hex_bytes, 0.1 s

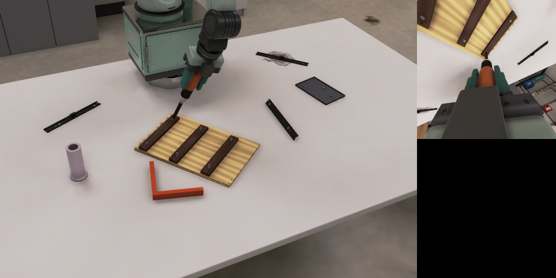R -32 711 1136, -35 92 20, -90 -27 -34, 35. Camera 884, 1 63 78, 100 -2 0

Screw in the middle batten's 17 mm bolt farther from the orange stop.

800800800800800800FFF
